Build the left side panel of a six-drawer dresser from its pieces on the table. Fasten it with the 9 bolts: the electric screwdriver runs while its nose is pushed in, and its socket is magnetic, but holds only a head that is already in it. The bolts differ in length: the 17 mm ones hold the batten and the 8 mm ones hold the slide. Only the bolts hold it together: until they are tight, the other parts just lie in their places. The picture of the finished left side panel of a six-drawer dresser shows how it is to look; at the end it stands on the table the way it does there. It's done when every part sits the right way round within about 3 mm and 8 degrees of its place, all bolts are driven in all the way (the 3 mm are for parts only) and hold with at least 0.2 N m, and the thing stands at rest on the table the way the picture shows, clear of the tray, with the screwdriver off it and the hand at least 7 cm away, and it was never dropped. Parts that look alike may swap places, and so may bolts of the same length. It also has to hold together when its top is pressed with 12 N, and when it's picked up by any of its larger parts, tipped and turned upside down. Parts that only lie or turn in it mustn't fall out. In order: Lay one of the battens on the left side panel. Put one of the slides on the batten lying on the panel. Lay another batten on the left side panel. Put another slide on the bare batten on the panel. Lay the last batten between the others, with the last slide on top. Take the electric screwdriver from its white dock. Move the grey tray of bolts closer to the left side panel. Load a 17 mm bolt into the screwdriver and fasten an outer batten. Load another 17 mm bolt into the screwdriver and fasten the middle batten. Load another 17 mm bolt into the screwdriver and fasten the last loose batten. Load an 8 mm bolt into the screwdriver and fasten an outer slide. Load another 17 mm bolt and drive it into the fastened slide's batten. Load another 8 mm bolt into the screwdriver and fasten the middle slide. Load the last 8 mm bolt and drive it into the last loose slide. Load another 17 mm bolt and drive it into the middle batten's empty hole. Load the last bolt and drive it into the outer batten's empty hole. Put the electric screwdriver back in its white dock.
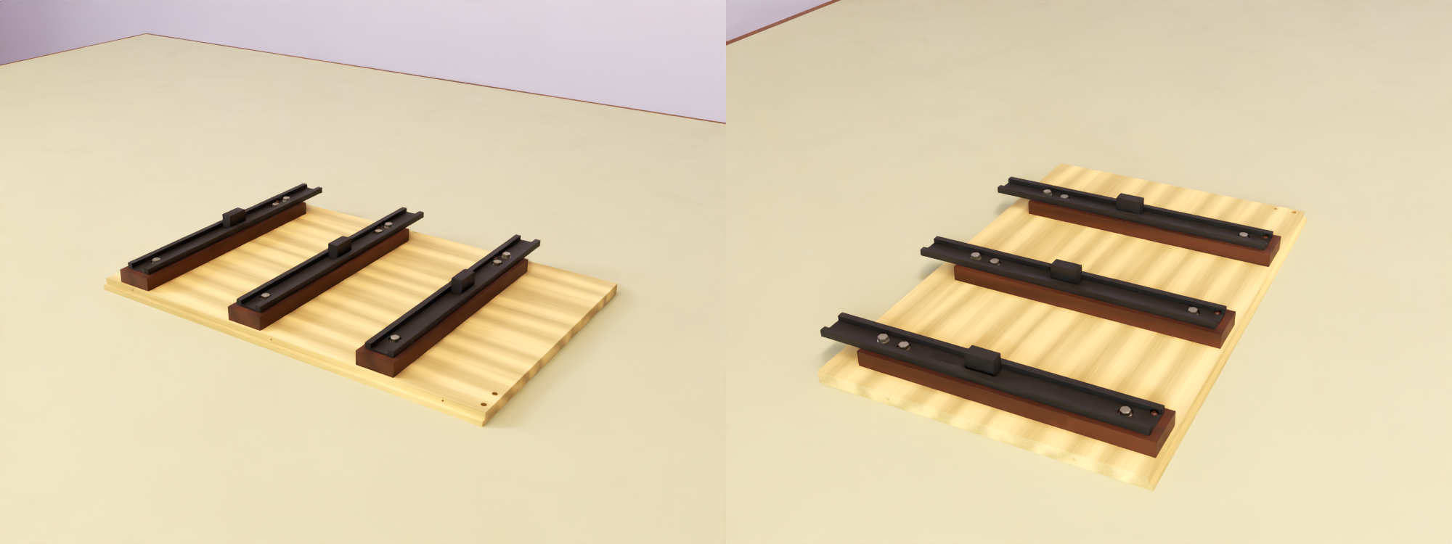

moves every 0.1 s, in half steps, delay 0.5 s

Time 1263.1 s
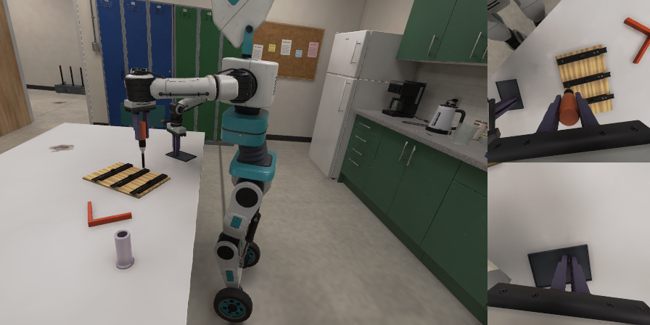C524 R416648581500600499430501571010e461560638 L394604517499600501454500411035e423537447

hold
hold
hold
hold
hold
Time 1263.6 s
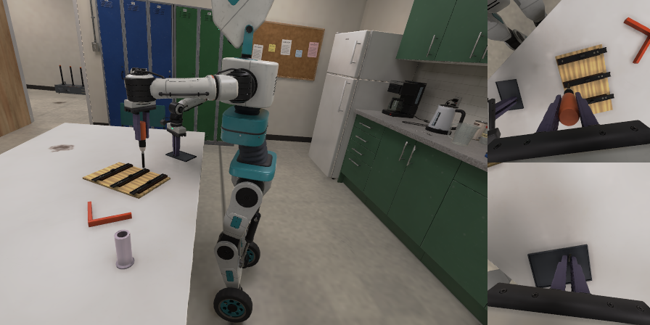C524 R416648581500600499430501571010e461560638 L394604517499600501454500411035e423537447

hold
hold
hold
hold
hold
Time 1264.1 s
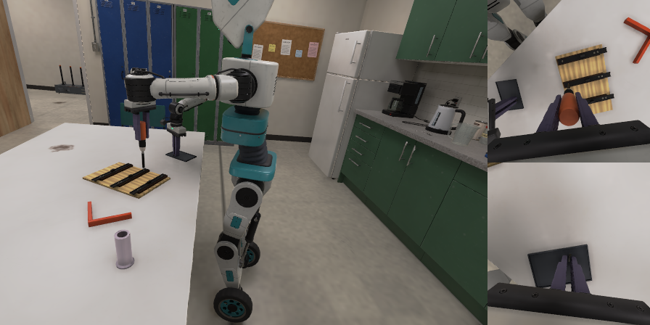C524 R416648581500600499430501571010e461560638 L394604517499600501454500411035e423537447

hold
hold
hold
hold
hold
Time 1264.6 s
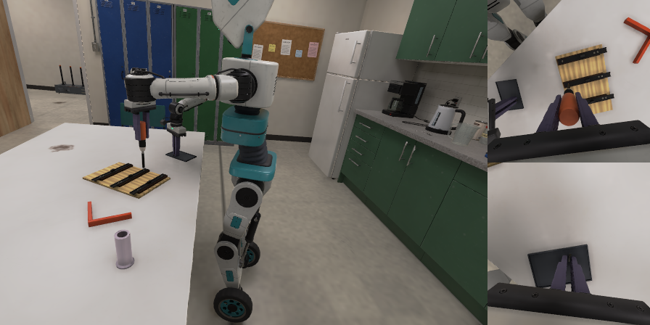C524 R416648581500600499430501571010e461560638 L394604517499600501454500411035e423537447

hold
hold
L500500500
L500496500
L501494502
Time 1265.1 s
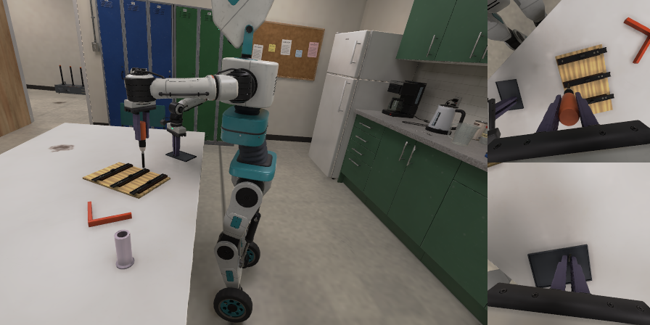C524 R416648581500600499430501571010e461560638 L394604517499600501454500411035e423537447

L499494503
hold
hold
hold
hold
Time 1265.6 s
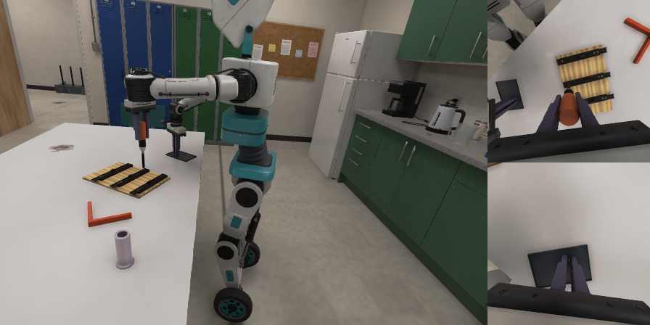C524 R416648581501600499430501571010e461560638 L394604517499600501454500411035e423537447

hold
hold
hold
hold
hold
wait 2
